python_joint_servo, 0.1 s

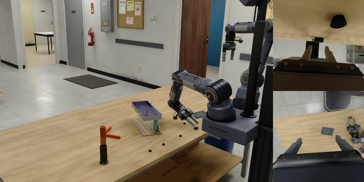R joints 15 -5 0 94 -19 86 -14, 338 -389 458, 0 1 -100, 0 100 1, 110. L joints -15 95 1 55 5 91 27, 347 -34 40, -87 -5 -50, 5 -100 1, 41. Torso joints 595. Base. Camera -645 1482 793, 70 -66 -28, -69 -73 1
right.servo_j([0.266, -0.081, 0.003, 1.635, -0.337, 1.497, -0.253])
right.gripper.move(0.110)
left.servo_j([-0.261, 1.652, 0.011, 0.960, 0.087, 1.590, 0.466])
left.gripper.move(0.041)
torso.move(0.595)
base.move(0.000, 0.000, 0.000)

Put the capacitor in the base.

left.servo_j([-0.253, 1.683, 0.007, 0.929, 0.082, 1.590, 0.459])
